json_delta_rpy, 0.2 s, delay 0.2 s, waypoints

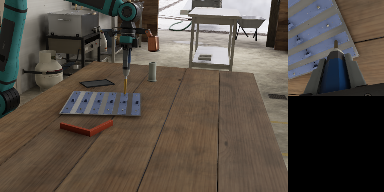R 701 -264 144, -4 -16 -99, 25 95 -17, 31. Base. Camera 712 -1942 502, 4 96 -29, 100 -3 3

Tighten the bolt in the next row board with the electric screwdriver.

{"arm": {"position": {"x": 0.3, "y": -2.0, "z": -1.4}, "rotation": {"roll": 0.5, "pitch": -0.1, "yaw": 0.0}, "grip": 0.00}, "base": {"forward": -0.2, "left": -0.9, "turn_left": 0.0}}
